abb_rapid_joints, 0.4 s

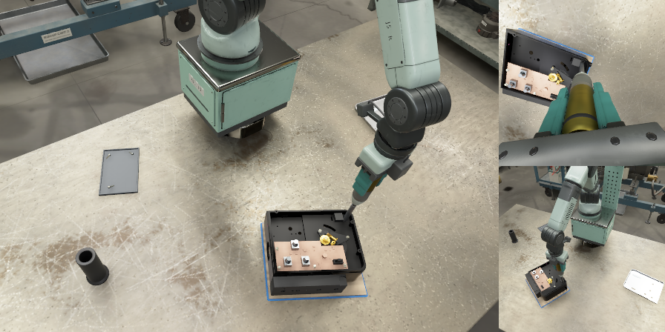R joints -17 36 -20 103 18 45 -12, 476 -5 220, -3 2 -100, 1 100 2, 34. Camera 662 -489 829, -46 40 -80, 57 82 8
MoveAbsJ [-17.3,36.1,-19.8,103.5,17.7,45.2,-11.6], vmax, fine, tool0;
g_MoveTo 33.6;

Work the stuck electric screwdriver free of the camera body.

MoveAbsJ [-18.3,33.6,-20.0,107.4,17.4,40.9,-11.4], vmax, fine, tool0;
g_MoveTo 23.7;
